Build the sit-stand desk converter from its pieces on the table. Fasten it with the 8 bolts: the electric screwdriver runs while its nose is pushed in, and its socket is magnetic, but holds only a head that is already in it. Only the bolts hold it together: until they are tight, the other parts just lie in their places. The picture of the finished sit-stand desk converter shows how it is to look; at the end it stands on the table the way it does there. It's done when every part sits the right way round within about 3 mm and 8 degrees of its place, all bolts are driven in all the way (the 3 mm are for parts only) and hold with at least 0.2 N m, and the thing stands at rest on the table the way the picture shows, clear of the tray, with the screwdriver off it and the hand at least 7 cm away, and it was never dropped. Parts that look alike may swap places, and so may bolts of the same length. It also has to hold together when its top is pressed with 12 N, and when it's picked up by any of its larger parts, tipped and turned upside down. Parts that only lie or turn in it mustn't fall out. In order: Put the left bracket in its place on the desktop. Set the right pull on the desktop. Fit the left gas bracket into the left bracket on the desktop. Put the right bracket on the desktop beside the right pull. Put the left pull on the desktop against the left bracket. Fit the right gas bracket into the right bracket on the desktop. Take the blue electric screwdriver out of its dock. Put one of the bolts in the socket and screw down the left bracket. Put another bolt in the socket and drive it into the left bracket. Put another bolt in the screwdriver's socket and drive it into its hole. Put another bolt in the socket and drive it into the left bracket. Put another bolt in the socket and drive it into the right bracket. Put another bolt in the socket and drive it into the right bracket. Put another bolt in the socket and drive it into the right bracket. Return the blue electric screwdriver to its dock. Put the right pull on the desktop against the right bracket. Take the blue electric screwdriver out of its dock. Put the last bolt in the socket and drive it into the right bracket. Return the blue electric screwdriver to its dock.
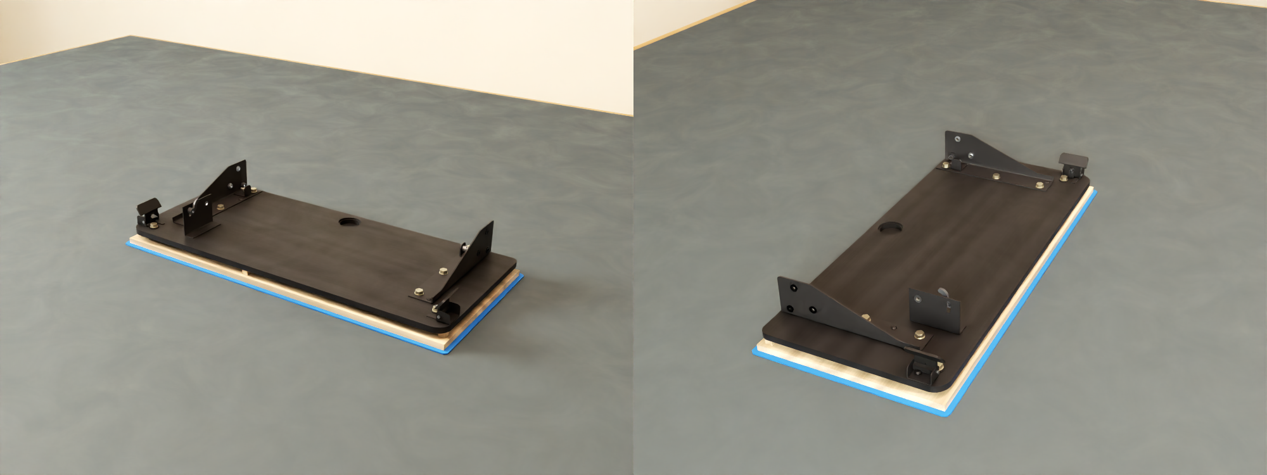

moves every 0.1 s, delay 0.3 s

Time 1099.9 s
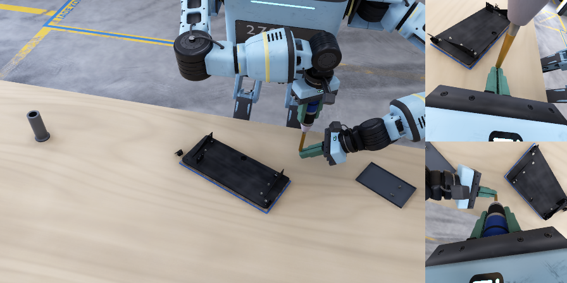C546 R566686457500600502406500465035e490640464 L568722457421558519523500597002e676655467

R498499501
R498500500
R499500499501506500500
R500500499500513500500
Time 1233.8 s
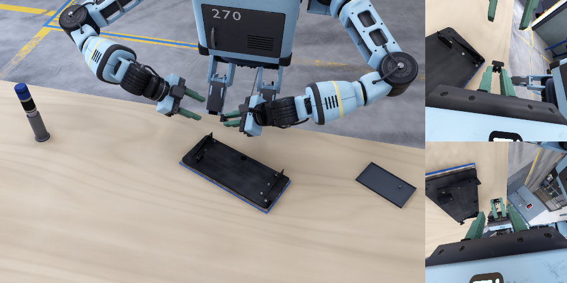C546 R495700481582557508520458589050e399661535 L512712483430557544521458588018e623661473

R505503500
R502502500
hold
hold
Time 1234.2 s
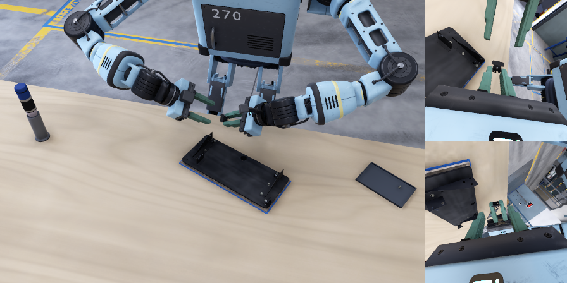C546 R501704482582556508520457588050e402664532 L512712483430557544521458588018e623661473

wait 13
R501501500500500500495
R502502500
R505503500500500499495
R507505500501501498495
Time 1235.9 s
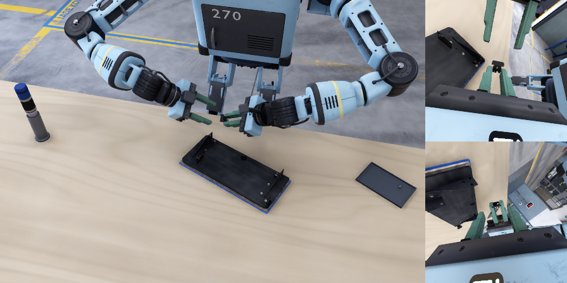C546 R501704482582556508520458588050e402665532 L512712483430557544521458588018e623661473

R509506501
R511507501500500499496
R512507501500500498500
R510506501
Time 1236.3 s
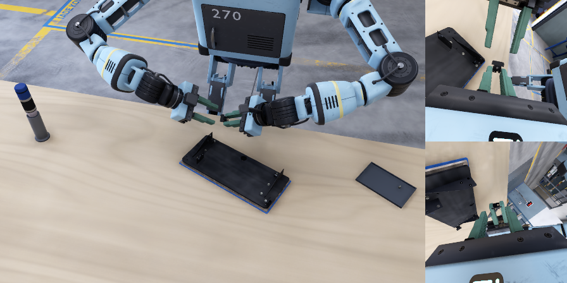C546 R504707482583555508520456588040e404667531 L512712483430557544521458588018e623661473

R507504501
R505502500
R503502500e500498497
hold
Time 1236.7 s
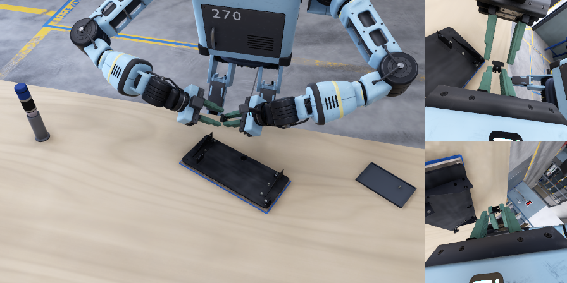C546 R509709482584553508520456588036e406669530 L512712483430557544521458588018e623661473

hold
hold
R500500500500500500495
hold
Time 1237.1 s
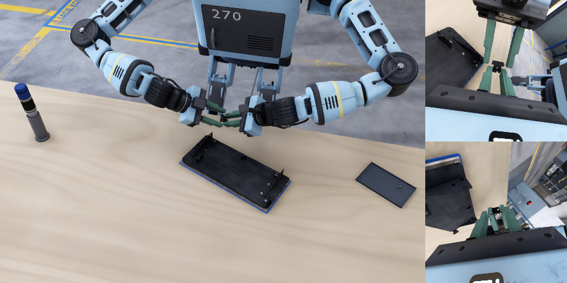C546 R510710482584553508520456588036e406669529 L512712483430557544521458588018e623661473

R500500500
R500500500500500500495
hold
R500500500500500500495
hold
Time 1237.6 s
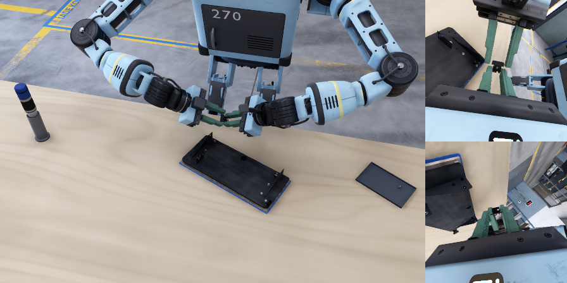C546 R510710482584553508520456588031e406669529 L512712483430557544521458588018e623661473

hold
hold
R500500500500500500495
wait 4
L500500500500500500520
hold
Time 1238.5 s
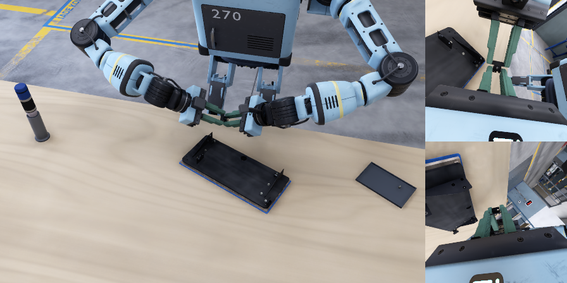C546 R510710482584553508520456588024e406669529 L512712483430557544521458588018e623661473

hold
hold
hold
L501499500
L502498499
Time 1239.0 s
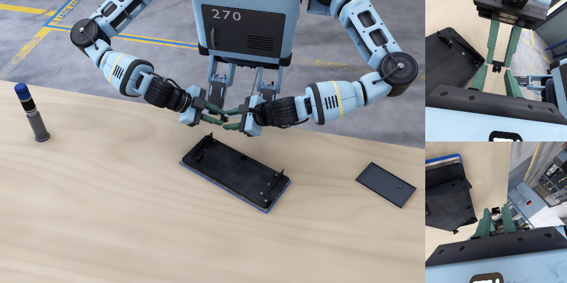C546 R509710482584553508520456588024e406669529 L512712483430557544521458588038e623661473

L504496497
L507493496
L511488493
L514484490
L517480490
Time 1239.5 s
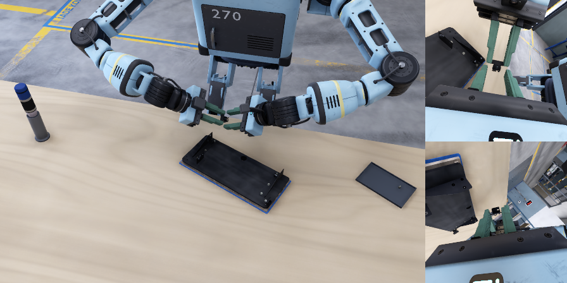C546 R510710482584553508520456588024e406669529 L513711482430557544521458588038e624660473

L518478491e515485504
L516478491
L513482492
L508487494
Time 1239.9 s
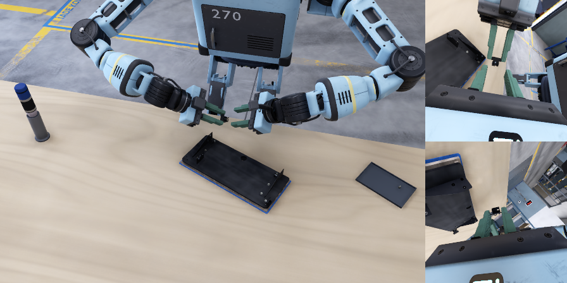C546 R510710482584553508520456588024e406669529 L519704479430557543521458588038e630656475

L505491496
L502495498
hold
hold
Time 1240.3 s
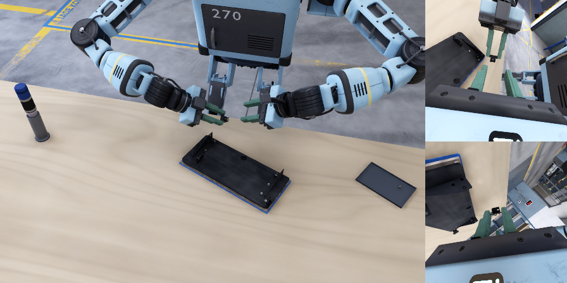C546 R510710482584553508520456588024e406669529 L525696475430557543521458588038e635651476

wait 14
R500499500500500500504
R499497500
R499495500
R500492500
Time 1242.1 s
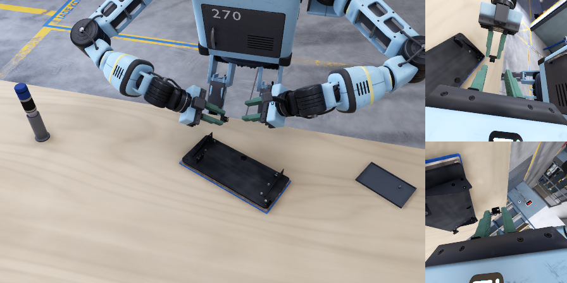C546 R510710482584553508520456588024e406669529 L525695475430557544521458588038e635651476

R500489500500500501500
R496489497500501505500
R492493493501501509500
R487499490501501513500
